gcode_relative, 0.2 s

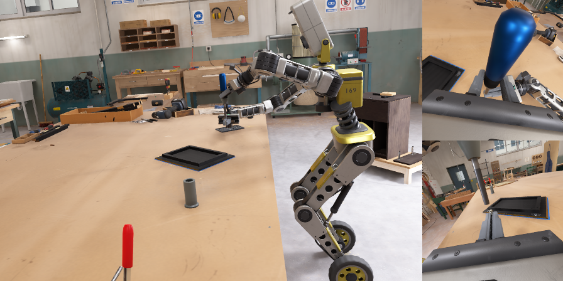R 528 -30 100, 9 100 -1, 100 -9 0, 2. L 525 -22 248, 77 -35 -54, -42 -91 0, 35. Base. Camera 317 1846 521, 15 -95 -26, -99 -13 -8

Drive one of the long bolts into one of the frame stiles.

T1 G91 G1 X0.0 Y0.0 Z0.0 A0.0 B0.0 C0.0 S4.6
T2 G91 G1 X2.7 Y2.0 Z-7.8 A0.0 B0.0 C0.0 S24.5
